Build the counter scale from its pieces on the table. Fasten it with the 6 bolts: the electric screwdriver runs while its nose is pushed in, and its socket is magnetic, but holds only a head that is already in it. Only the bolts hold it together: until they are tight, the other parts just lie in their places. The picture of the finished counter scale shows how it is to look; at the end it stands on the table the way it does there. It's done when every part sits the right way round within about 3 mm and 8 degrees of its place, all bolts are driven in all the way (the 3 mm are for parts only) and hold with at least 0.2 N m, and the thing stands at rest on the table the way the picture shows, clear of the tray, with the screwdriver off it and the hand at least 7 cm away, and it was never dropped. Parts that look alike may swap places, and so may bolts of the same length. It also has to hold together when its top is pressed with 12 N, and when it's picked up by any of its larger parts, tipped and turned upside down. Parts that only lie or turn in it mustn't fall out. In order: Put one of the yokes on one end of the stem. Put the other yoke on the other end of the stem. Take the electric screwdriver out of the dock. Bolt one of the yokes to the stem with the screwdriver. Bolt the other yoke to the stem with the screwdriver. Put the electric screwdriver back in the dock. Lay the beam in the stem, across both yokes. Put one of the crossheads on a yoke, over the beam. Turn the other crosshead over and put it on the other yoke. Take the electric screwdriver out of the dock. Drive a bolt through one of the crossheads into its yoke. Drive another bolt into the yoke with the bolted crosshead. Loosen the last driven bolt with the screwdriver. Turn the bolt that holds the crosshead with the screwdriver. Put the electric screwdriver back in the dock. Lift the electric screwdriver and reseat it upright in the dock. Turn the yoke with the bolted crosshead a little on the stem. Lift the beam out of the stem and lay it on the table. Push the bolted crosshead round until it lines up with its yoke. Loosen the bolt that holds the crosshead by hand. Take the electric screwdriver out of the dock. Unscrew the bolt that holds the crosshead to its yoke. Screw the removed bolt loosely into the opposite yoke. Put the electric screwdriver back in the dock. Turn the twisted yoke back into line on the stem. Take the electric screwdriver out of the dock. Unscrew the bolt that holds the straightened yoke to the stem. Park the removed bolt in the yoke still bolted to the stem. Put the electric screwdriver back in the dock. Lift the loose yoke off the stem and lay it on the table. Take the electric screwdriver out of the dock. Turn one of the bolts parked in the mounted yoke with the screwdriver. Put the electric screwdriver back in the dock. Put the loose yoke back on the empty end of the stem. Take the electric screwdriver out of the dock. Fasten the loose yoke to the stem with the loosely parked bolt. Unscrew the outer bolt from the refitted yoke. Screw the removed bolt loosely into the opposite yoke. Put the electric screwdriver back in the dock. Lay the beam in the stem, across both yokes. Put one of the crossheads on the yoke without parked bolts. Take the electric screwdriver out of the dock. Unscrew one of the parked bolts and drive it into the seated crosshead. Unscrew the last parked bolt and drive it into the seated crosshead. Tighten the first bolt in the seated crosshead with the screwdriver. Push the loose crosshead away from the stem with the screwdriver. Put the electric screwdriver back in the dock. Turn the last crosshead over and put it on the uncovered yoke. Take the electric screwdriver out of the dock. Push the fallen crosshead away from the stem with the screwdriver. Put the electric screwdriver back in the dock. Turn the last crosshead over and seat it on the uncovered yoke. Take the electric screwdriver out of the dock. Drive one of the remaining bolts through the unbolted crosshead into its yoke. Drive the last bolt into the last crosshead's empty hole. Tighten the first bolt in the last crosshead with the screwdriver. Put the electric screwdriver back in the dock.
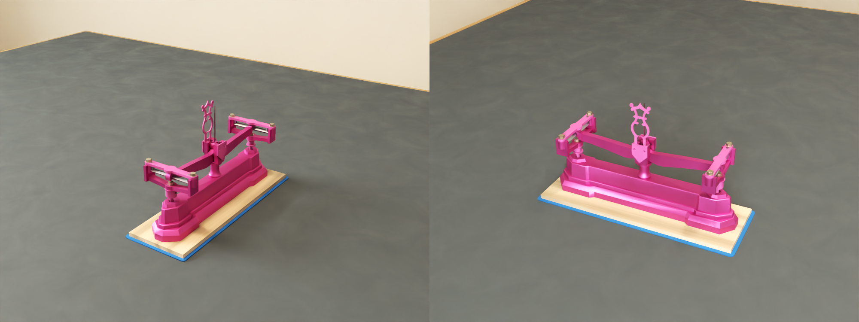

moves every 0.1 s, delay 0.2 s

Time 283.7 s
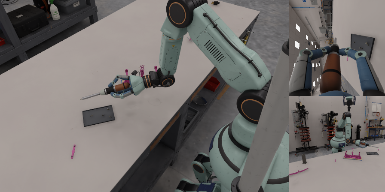C546 R461679427405521479529582450022t500474645i512507643m485507642e533583422

R483459528514473496500t499529484
R480460522518475492500t499529484
R478463514521478489500t499530484
R477467506523480487500t499530484m524475476
